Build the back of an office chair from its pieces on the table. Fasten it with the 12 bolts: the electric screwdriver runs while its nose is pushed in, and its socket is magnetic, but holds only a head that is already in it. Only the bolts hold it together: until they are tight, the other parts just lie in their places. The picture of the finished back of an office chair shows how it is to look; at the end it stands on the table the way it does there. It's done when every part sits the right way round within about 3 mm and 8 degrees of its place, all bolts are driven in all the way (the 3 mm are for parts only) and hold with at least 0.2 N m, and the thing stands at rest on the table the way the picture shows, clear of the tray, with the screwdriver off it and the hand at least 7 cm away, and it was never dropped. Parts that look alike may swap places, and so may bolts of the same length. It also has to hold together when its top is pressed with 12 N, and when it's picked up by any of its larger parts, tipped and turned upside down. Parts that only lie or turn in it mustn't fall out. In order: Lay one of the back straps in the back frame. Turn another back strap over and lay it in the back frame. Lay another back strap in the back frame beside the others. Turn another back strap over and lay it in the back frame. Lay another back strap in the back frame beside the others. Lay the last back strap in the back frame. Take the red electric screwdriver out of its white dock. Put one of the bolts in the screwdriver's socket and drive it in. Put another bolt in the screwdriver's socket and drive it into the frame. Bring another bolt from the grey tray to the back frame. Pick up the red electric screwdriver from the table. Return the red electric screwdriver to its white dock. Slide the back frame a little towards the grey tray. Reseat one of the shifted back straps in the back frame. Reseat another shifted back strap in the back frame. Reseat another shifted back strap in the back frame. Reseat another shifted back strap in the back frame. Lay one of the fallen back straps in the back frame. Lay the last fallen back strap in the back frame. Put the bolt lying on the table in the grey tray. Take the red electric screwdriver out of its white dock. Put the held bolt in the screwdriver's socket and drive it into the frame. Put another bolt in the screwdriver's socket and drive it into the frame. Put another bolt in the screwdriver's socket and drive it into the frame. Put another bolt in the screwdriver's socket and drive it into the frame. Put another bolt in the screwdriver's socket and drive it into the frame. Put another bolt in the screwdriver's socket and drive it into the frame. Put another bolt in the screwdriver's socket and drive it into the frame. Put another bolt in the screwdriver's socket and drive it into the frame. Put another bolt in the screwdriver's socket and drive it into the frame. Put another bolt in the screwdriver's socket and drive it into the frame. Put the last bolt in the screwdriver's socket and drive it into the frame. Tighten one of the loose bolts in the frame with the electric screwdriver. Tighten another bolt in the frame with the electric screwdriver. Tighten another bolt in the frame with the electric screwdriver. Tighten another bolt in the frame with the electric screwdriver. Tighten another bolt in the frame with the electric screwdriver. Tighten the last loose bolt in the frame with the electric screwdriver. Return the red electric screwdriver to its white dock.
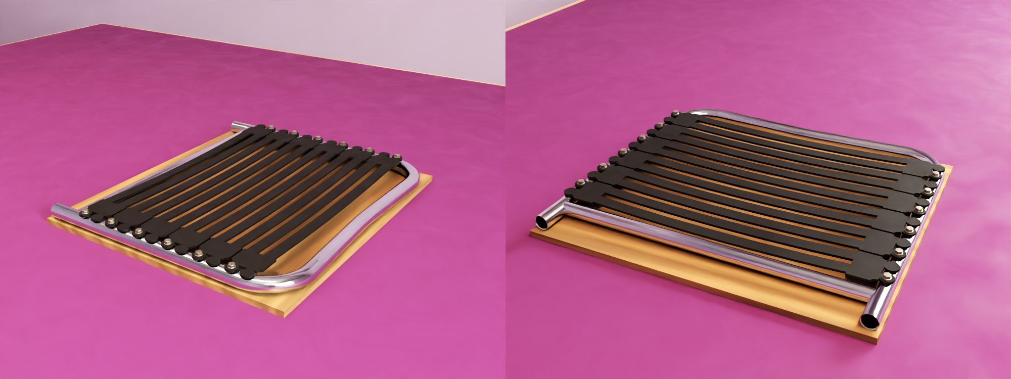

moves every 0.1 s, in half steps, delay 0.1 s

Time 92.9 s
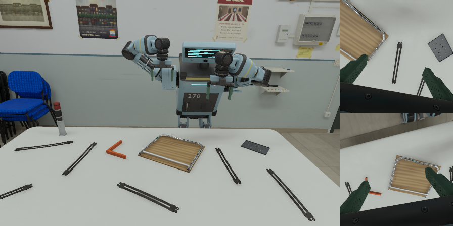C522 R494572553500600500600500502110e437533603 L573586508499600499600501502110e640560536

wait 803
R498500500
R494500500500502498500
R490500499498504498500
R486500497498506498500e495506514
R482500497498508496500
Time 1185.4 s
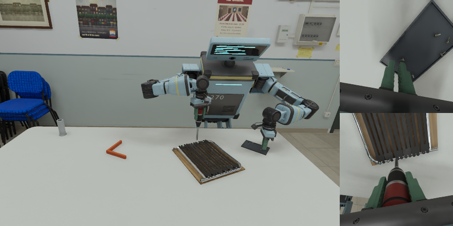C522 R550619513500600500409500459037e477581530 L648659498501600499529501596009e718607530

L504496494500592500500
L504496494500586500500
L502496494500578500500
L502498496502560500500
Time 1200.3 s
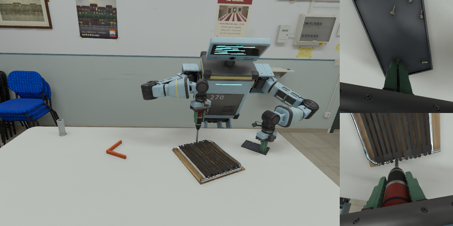C522 R550624513500600500410500457037e477583531 L647664499500600499593501538002e718607531

R500492500
R500488500
R500486500
hold
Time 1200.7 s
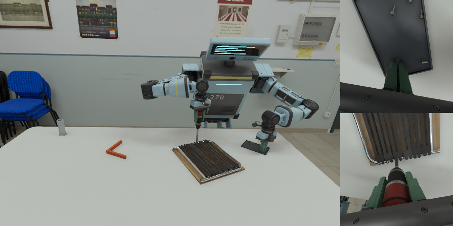C522 R550622513500600500410500456037e476582531 L647664499500600499593501538002e718607531

hold
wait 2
L500502500500500500490
R502496500 L498496500500498500500
R502492500 L496490500500496502500
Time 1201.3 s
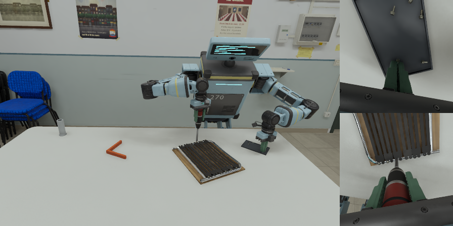C522 R550622513500600500410500456037e477582531 L647664499500600499593501538002e718607531

R500490500 L484484497499486508500
R500490500 L472480496497470516500
R506490494502494498500 L452480498498452528500
R515490487503488492500 L434480497499436538500
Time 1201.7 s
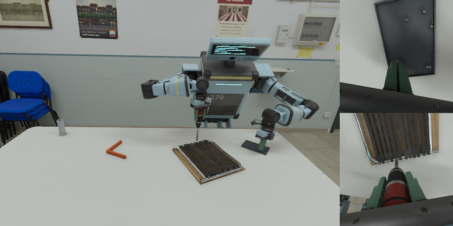C522 R550620512500600500411500455037e477581530 L642660498491600497584509553002e718607531

R530488478503478486500 L417482497506424546500
R545486466502466480500 L409484497512420551500
R561480455502456472500 L406484500520420555500
R568476450499450466500 L406484502527422558500
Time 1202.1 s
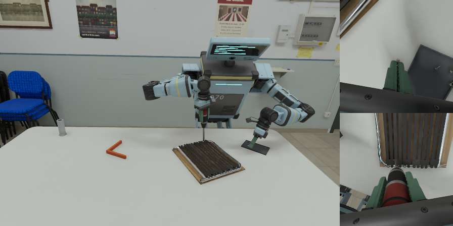C522 R558618506512599504423512437037e480582528 L624656498461591489534526590002e717615534

R570472450495448462500 L416484501528432554500
R568474452493448460500 L432486501528444546500
R563484457491454465500 L450490502523460536500
R555494465490464471500e527518482 L466494503516476525500
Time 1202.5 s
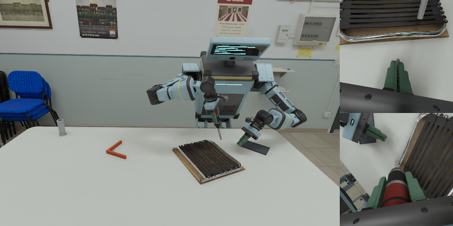C522 R574613496537592511459527413037e487587522 L608654498436575482481508598002e711627540

R546502476492474479500 L482496501509488513500
R533508485495484486500
R522512494497492492500
R512510499 L500502502500500500500
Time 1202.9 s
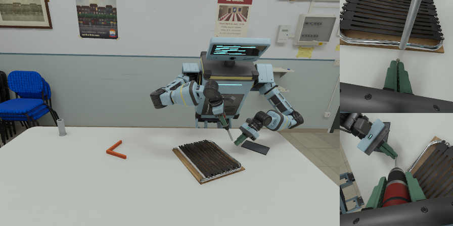C522 R583614491548587514479527406037e492591518 L604653498431570480473500596002e709631543

R504506502
L500500500
hold
R500498500
hold
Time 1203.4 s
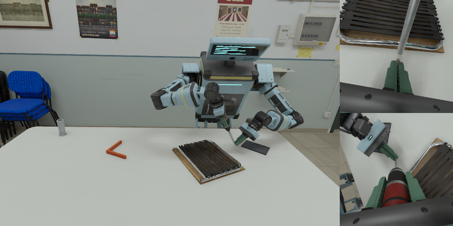C522 R584615491548586514479527406037e493592518 L604653498431570480473500596002e709631543

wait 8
R500500500
R502506504
R504512506
R504512506 L500498500
R504508504
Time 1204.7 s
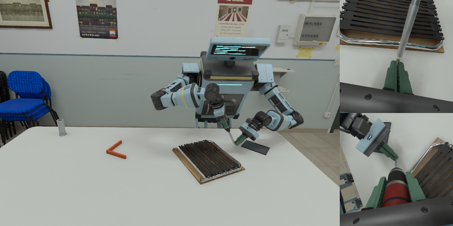C522 R585617492548586514479527406037e493593518 L604653498431570480473500596002e709631543

L500500500
R502500502504508500500
R502502502520536504500
R502502500537566509500
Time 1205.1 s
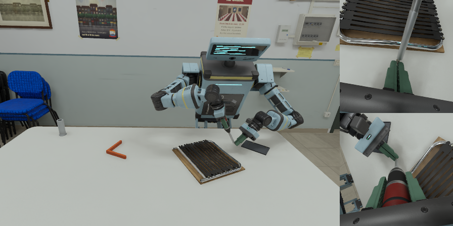C522 R585618492548586514477528407037e493594518 L604653498431570480473500596002e709631543

R502500498543576513500
R502500498543578513500 L498496500
R502500498543578513500
R500500498545580512500
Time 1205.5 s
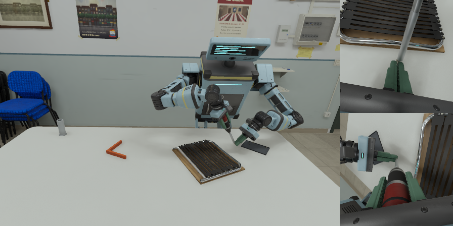C522 R585619492548586514432547444037e493592518 L605653498432570480472500596002e709631543

R500502496543580513500e496486500
R500502496543580513500
R500502498543578513500
R500502498535562509500
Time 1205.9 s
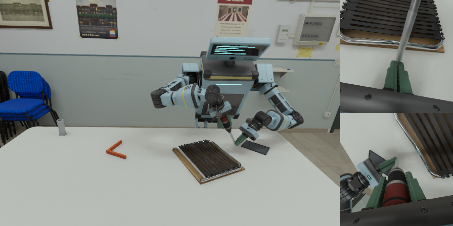C522 R585619491548586514412547511037e492590518 L604653498432570480473500596002e709631543

R504500498502506500500
R504500498471450490500
R504500500457424487500
R502500500455420488500
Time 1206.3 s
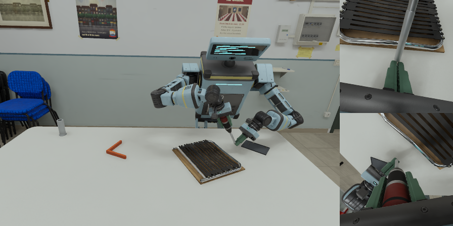C522 R585619491548586515413545519037e493590518 L604653498432570480473500596002e709631543

R502502502455420488500
R500502504455422488500e500504500
R500500506455422488500 L500496500
R502500506457422489500
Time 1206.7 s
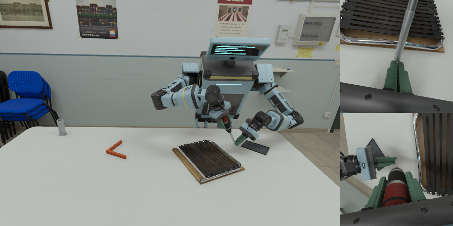C522 R585619491549586514428549451037e493592518 L604653498432570480473500596002e709631543

R502500506455420490500
R502500506465436491500
R502502502498494500500
R502500500529552510500
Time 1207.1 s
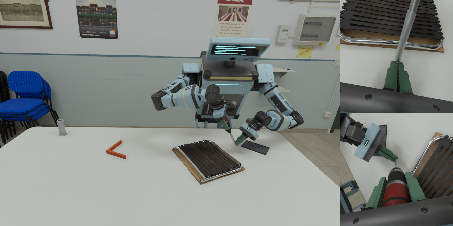C522 R586618492549586514471531409037e493594518 L604653498432570480473500596002e709631543

R502500498541576513500
R502502498543578513500
R500500494545578512500e498486500
R498500494545580512500
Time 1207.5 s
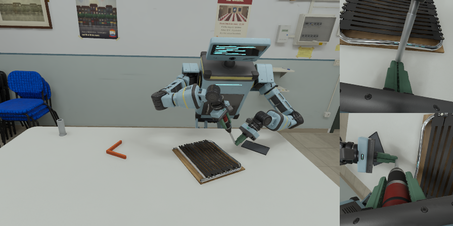C522 R586619491548586514432547444037e494593518 L604653498431570480473500596001e709631543

R496500496543580513500
R494502498543580513500
R496500500541578513500
R498500500535570511500
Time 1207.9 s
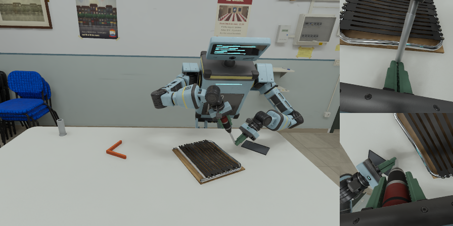C522 R585619491548586515412547511037e493590518 L604653498431570480473500596001e709631543

R500498500516534505500
R502498498498500500500
R502498498494492498500
hold
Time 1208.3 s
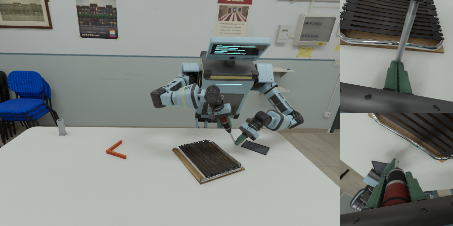C522 R584619491548586515417539541037e492590518 L604653498431570480472500596001e709631543

hold
hold
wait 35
L500502500500500500515
L500502500500500500508
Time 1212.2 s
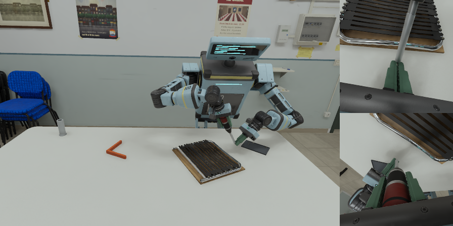C522 R584619491548586515417539539037e492590518 L604653498431570480472500596002e709631543

hold
L500500500
hold
R498496500
R494492500 L502500500
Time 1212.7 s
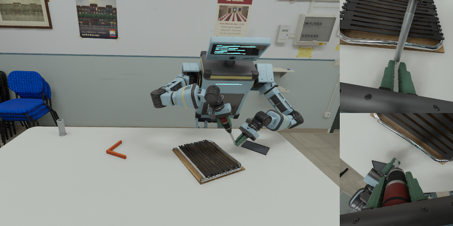C522 R584619491548586514417540539037e492590518 L604653498431570480472500596009e709631543

R491486493498498502500 L510502503502500494500
R489484483494492504500 L523506510503500486511
R485486463491486507500 L540506523506502473500
R481488443487480511500 L559508535511502461500
